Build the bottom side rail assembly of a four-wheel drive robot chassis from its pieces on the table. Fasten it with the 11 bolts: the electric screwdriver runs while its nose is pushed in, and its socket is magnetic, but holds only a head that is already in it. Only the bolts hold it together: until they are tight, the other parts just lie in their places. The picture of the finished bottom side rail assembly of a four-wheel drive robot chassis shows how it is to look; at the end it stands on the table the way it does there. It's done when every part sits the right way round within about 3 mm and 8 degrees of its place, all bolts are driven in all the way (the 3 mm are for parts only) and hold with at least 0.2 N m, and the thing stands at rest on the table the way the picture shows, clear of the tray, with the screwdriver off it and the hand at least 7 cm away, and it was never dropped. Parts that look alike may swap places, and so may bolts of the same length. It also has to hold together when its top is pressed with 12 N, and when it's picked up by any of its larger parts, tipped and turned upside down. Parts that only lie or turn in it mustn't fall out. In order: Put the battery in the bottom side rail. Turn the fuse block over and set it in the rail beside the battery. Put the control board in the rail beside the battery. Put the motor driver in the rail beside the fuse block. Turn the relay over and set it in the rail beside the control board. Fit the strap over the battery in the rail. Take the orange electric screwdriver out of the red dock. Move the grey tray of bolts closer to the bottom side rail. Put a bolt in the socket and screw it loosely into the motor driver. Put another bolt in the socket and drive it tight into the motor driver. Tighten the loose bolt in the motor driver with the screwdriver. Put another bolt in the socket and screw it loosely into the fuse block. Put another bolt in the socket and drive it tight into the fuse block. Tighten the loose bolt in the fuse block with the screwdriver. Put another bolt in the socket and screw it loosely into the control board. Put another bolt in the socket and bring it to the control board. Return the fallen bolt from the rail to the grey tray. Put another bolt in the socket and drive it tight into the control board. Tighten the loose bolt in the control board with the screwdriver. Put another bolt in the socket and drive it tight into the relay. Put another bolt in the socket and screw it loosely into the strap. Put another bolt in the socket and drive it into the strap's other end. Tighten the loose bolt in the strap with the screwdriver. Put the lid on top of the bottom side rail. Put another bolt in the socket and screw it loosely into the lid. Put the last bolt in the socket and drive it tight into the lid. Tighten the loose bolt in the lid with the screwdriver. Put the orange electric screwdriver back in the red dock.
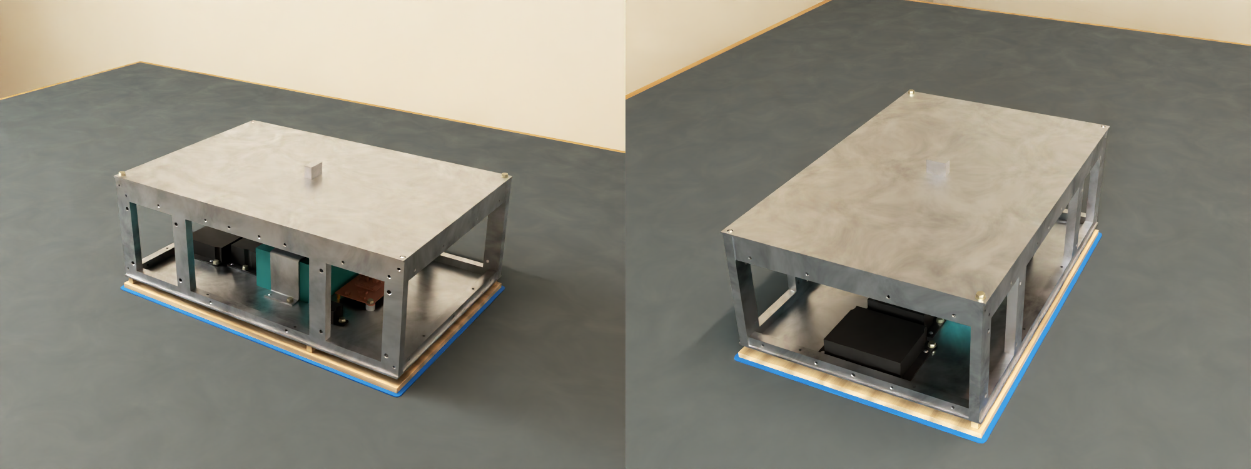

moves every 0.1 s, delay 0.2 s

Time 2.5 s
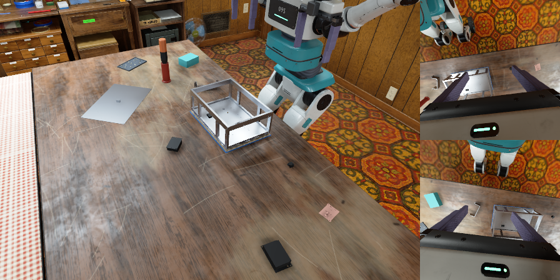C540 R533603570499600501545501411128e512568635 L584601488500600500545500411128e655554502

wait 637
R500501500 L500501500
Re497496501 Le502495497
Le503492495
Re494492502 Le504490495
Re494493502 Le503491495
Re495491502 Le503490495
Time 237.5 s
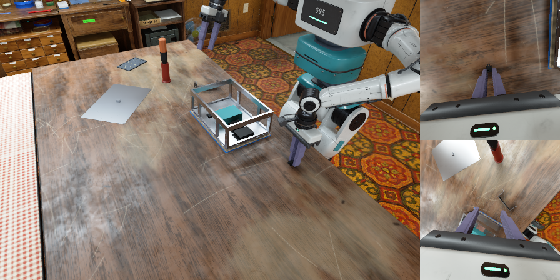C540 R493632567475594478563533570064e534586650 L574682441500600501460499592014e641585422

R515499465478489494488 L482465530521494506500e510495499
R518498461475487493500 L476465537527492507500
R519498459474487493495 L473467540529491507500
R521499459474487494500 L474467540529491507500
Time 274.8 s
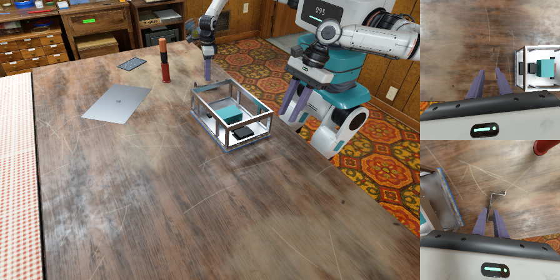C540 R494674574500600499488501599019e527580635 L557631436473595487441494581032e648572423

R500521500e498506494
R500515500 Le499500500
R499509499e499504497
R499507499 Le499497500
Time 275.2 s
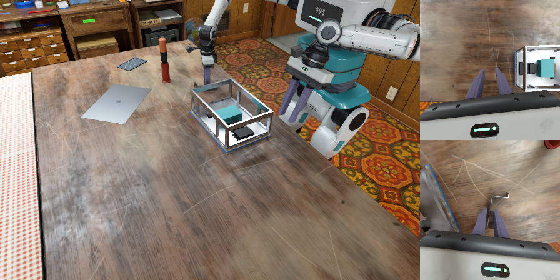C540 R494684574501600499488501599019e526583633 L557631436472595487441494581032e648573423

R501508501e500506500
Le499496500
Re500503501 L501501500500500499500
R499499499
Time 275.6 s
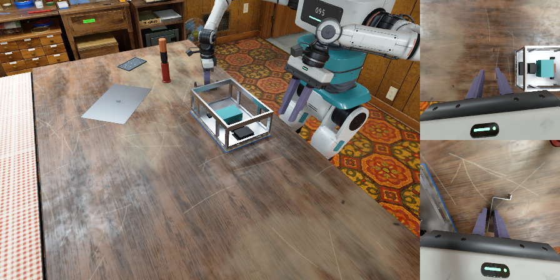C540 R494688574500600499487501599019e525584632 L557632436473595487441494581032e648573423

R500502501500500499481
hold
hold
hold
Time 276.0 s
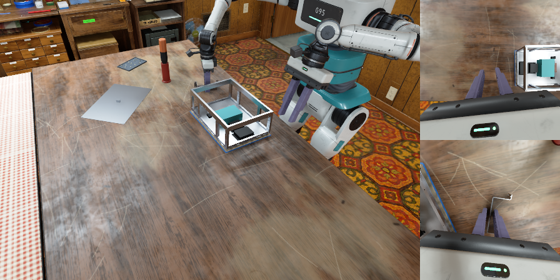C540 R494687574501600499487501599019e525585632 L557631436473595487441495581032e647573423

hold
hold
hold
hold
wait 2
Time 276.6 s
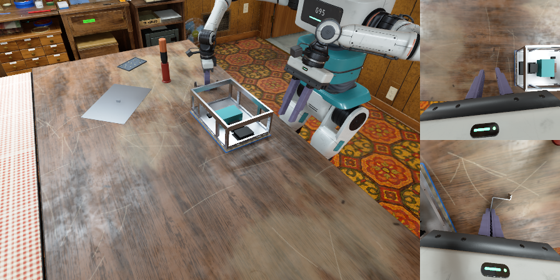C540 R494687574501600499487501599002e525585632 L557631436473595487441495581032e647572423

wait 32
R500498500 L499500501500501500503
R500493500 L498499505499503500500
R500485499 L496497511499506499513
R500475499 L493496518500509498500
R501466498499499499500 L489495526500513498526
R504459494498498497500 L487493535499517497500
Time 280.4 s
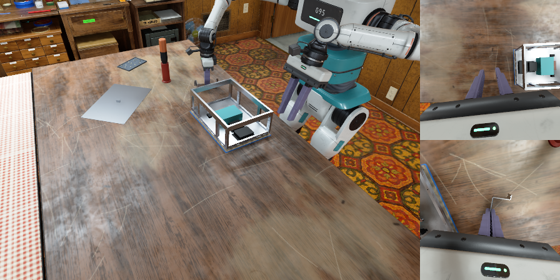C540 R494683574501600499487501599002e526582634 L556630439473596488447496585045e644571423

R509458487495496494500 L486490541499519497516e473486508
R514461476490492489500 L484489542499520497500
R519466467485489485500 L483489542500521498517
R523470461482488484500 L484492542500521498500
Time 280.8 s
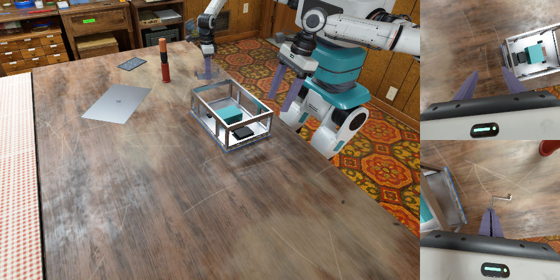C540 R496668571505600495484506599002e527578636 L551627453475597492466499594078e636568425

R525472460480487484500 L485492542500521498516
R525471460479487485500 L485490542500521499500
R523471460478488485500 L484489542500521500514
R522471461477489486500e495512488 L484489542501521500500e473492518
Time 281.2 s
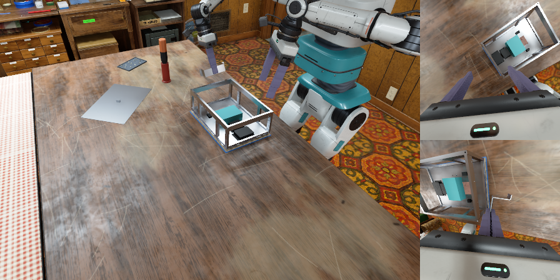C540 R505654555530592473472535589002e526580634 L544623471477597499498500600111e623564431

R522470461476490487500 L483489542501521500500
R522469462476491487500 L483489542500521501500
R522469463476492488500 L484491542500521501500
R521469463475493489500 L484492541501521501500
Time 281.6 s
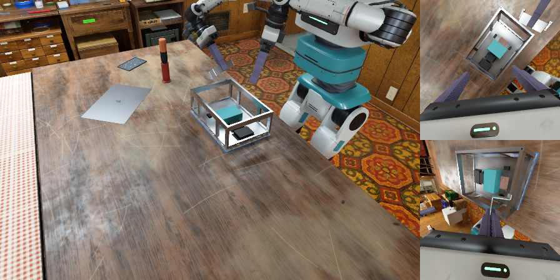C540 R516639535556567450469572562002e524587628 L536618492479597508533500594125e607561441

R519471466477495490500 L486493538501519501500
R517476472480496491500 L488494532501516502500
R513482480485498493500 L491495525501512502500
R508489487490499496500 L495496516501507501500
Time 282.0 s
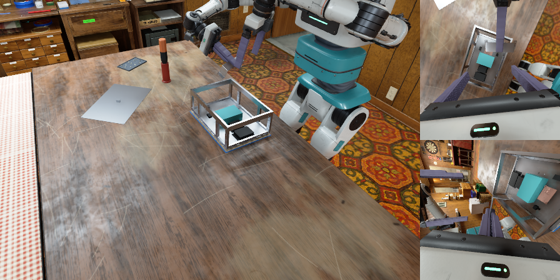C540 R524628522569540440477591534002e523594623 L530615508481597513557500582125e599561449

R505494493494499498500 L497497509501504501500
R502498497
L500500500500500500500
hold
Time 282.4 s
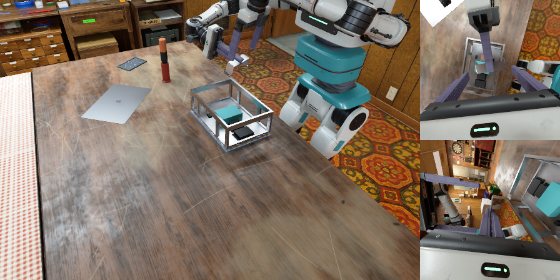C540 R528622515573524436482597517002e523599620 L527613516482597517568500573125e595561454

L500500500
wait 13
L500502500
L499506501
L497512503501499500500
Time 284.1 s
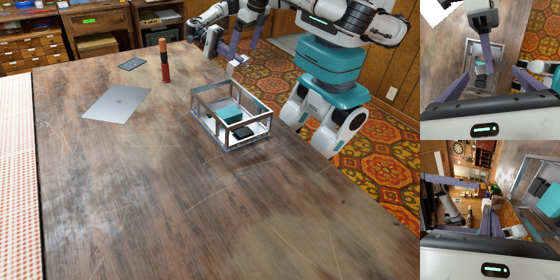C540 R528622515573524436482597517002e523599620 L527613516482597517568500574125e595561454

L496520505
L496524504
L496523504
L496518503500500501500
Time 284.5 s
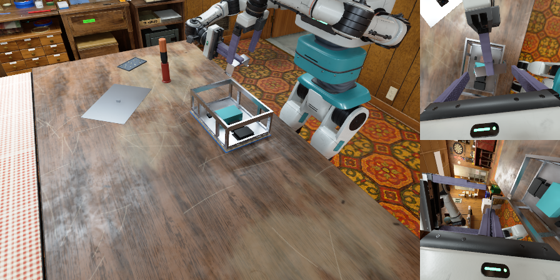C540 R528622515573524436482597517002e523599620 L526620517482597517567499574125e593565454

L497513503
L498509502
L499507502e499500501
L499506501
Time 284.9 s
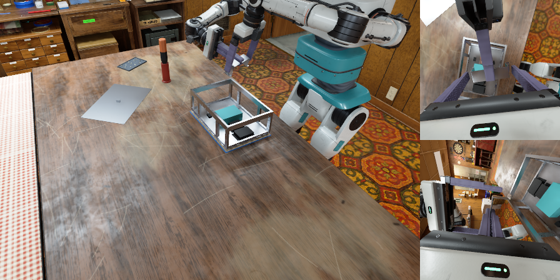C540 R528622515573524436482597517002e523599620 L525627518481597517567500574125e592567454

hold
L500501500
L500500500500500500460
L500500500500500500460
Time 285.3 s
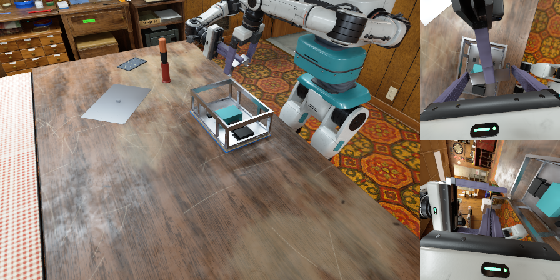C540 R528622515573524436482597517002e523599620 L524629519481597517567500574125e592567454

L500500500500500500460
L500500500500500500460
L500500500500500500490
L500499500500500500490
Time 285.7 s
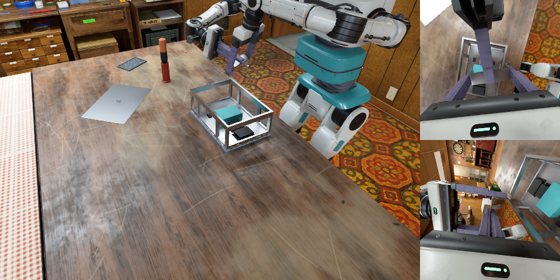C540 R528622515573524436482597517002e523599620 L524629519481597517567500574102e592567454

L500500500500500500490
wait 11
R500499500500500500518
hold
hold
R500500500 L500500500
hold
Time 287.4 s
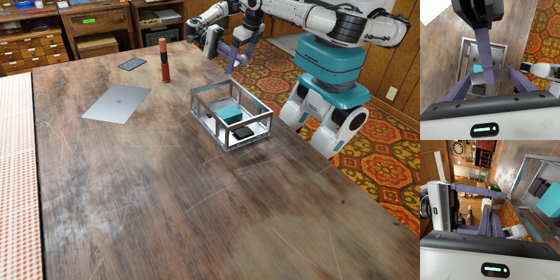C540 R528622515573524436482597517020e523599620 L524629519481597517567500574101e592567454

hold
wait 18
R498499502
R495498504
R490496508
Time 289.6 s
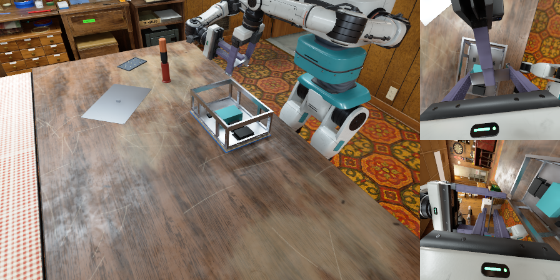C540 R528622515573524436482597517020e523599620 L524629519481597517567500574101e591567454

R484495513
R477493520500500501500
R473492525501501502500
R474497528505502509500e500482513
